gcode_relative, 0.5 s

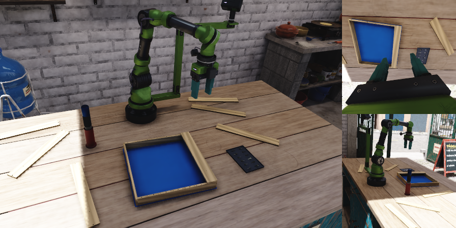R 355 141 299, 0 -1 -100, -21 98 -1, 60. Camera 1088 -319 751, -76 35 -55, 39 92 5

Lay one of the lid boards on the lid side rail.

G91 G1 X-4.2 Y88.8 Z-71.5 A0.2 B0.0 C9.4 S60.1
